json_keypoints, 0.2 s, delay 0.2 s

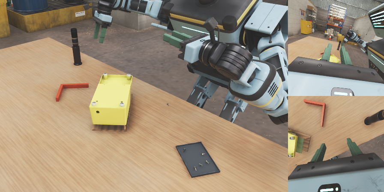R 381 -436 201, 30 -6 -95, -28 -96 -2, 68. L 537 154 388, 0 -100 9, -100 0 0, 28. Base. Camera 1160 668 656, -61 -61 -51, -71 70 0
{"right": {"points": [345.1, -428.6, 315.7, 393.5, -394.0, 202.6, 368.7, -478.5, 200.4]}, "left": {"points": [536.9, 273.3, 377.2, 513.0, 153.7, 387.8, 561.1, 153.8, 387.6]}, "base": [0.0, 0.0, 0.000]}

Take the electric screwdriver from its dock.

{"right": {"points": [327.5, -505.4, 306.1, 383.2, -489.2, 192.2, 333.9, -562.2, 191.7]}, "left": {"points": [537.2, 273.3, 377.1, 513.2, 153.7, 387.7, 561.3, 153.7, 387.5]}, "base": [0.0, 0.1, 0.000]}
